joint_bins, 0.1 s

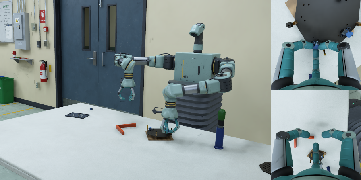R joints 92 59 -94 116 -124 106 73, 436 -302 150, -1 0 -100, -65 76 1, 36, tips 0 -26 132, 22 12 133, -22 13 133. L joints 81 18 -97 80 -126 95 -98, 546 71 37, 0 0 -100, -68 -73 0, 10, tips 0 14 132, 14 -7 133, -7 -4 132. Torso joints 327. Base. Camera 1809 721 538, -80 -57 -18, -58 81 3

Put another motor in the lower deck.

128 128 128 128 128 128 128 63 128 128 128 128 128 128 128 128 128 127 128 128 127 128 127 128 0 128 128 128 128 128 128 128 128 128 128 128 128 128
